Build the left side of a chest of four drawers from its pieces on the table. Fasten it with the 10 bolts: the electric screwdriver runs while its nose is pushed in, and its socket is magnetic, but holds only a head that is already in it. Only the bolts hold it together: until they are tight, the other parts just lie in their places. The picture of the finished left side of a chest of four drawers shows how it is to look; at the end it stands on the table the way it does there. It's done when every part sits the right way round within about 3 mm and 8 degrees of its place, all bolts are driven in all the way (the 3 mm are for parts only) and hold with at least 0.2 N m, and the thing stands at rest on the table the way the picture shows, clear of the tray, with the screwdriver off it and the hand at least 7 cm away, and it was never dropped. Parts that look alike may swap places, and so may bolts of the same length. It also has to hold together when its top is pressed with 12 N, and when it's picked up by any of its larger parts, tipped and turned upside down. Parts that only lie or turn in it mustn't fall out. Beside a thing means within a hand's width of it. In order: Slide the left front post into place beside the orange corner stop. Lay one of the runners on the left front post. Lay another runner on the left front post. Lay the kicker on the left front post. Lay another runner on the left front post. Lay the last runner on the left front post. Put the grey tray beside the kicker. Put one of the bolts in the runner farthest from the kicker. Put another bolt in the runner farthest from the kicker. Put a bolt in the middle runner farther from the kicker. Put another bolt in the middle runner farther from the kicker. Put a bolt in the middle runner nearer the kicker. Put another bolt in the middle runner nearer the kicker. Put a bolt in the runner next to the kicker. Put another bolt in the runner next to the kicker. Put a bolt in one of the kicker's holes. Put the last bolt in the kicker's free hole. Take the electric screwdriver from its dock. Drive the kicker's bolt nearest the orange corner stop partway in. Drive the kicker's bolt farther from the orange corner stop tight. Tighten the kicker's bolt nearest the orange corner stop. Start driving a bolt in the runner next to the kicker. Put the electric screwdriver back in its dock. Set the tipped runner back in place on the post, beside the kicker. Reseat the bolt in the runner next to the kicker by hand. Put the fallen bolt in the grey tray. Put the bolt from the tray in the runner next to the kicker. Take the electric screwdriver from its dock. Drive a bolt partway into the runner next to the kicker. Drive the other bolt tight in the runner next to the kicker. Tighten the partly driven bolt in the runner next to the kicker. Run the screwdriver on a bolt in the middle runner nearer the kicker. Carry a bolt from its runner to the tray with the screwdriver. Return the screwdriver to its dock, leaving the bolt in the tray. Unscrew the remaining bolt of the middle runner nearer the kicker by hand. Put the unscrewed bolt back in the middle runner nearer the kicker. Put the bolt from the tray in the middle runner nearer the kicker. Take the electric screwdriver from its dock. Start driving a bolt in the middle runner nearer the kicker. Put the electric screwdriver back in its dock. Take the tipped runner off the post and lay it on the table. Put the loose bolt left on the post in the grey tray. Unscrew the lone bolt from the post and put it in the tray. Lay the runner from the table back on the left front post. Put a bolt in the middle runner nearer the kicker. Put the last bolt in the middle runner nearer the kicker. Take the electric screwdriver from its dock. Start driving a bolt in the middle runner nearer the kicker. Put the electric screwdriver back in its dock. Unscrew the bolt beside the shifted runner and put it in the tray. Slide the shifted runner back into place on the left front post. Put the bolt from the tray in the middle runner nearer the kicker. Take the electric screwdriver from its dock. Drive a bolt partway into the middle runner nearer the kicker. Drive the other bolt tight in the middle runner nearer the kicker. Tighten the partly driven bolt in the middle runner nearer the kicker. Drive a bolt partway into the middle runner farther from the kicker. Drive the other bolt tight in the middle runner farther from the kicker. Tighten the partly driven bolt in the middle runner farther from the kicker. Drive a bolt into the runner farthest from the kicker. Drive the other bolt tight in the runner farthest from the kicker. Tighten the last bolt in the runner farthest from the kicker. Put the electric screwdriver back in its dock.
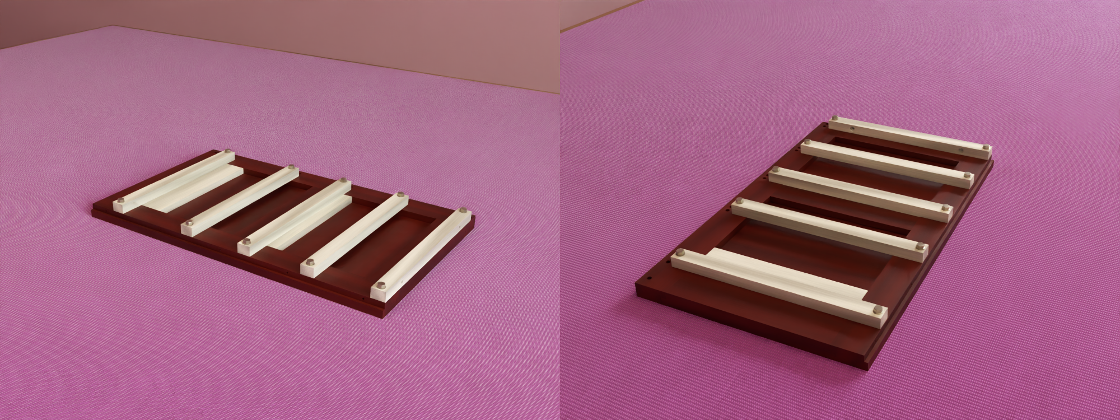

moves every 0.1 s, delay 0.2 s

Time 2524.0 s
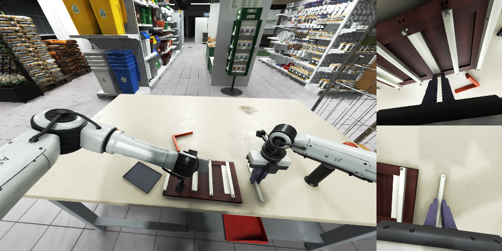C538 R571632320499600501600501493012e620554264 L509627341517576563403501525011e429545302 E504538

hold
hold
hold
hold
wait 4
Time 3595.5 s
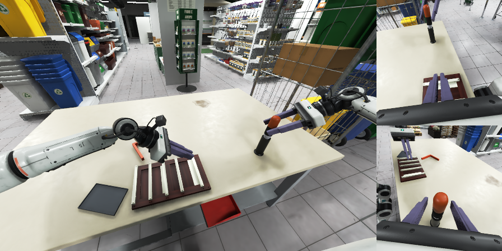C538 R591589361427564521529501596071e628545273 L503598333572568517524498403008e399551271 E484538

R522480493
R518483494
R513488495
R507494497
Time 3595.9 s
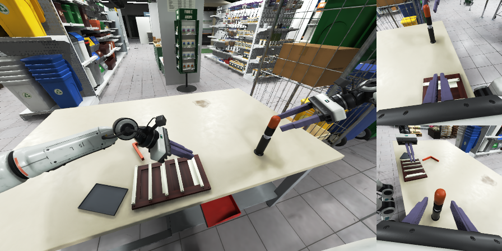C538 R601580358427564522529501596071e628543272 L503598333572568517524498403008e399551271 E484538

R503498499
hold
hold
hold
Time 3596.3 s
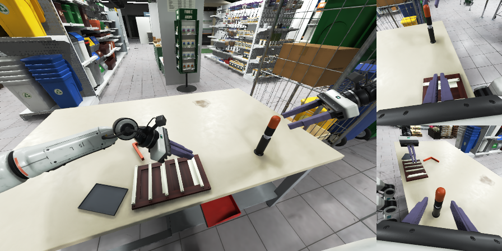C538 R605577357427564522529501596071e628542272 L503598333572568517524498403008e399551271 E484538

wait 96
L499500500500500500540
L492499498500500500540
L483497495500500500540
L470494492500500500540
L460492489500500500540
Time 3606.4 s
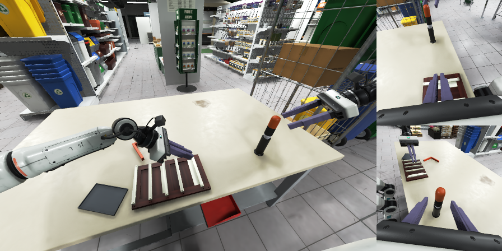C538 R605577357427564522529501596071e628542272 L502598333571568517524498403008e398551270 E484538

L454493488500500500534
L453493488e473495471
L452492488
L452492488
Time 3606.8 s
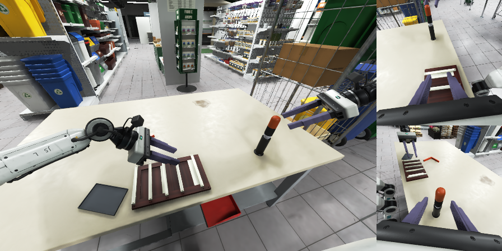C538 R605577357427564522529501596071e628542272 L485595329571568517525499403048e387550261 E484538

L455493489
L458493490
L468494492
L479496495
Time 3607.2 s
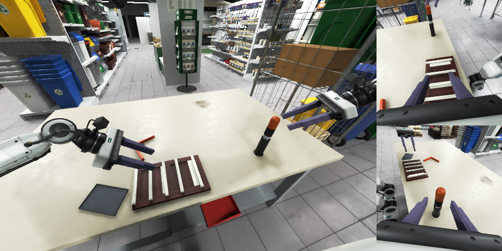C538 R602580359426564520527501596071e627544275 L463594325571568519526499403060e376551247 E484538

L489498498
hold
L500500500
hold
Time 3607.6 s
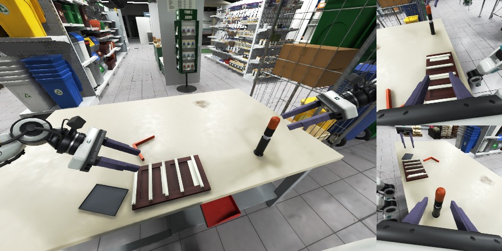C538 R602580359426564520527501596071e627544275 L453592322571568518526499403060e373550241 E484538

hold
hold
hold
hold
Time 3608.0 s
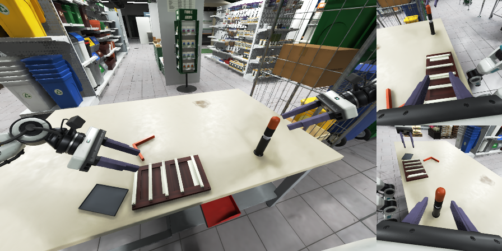C538 R602580359426564520527501596071e627544275 L453592322571568518526499403060e372550241 E484538

hold
hold
hold
hold
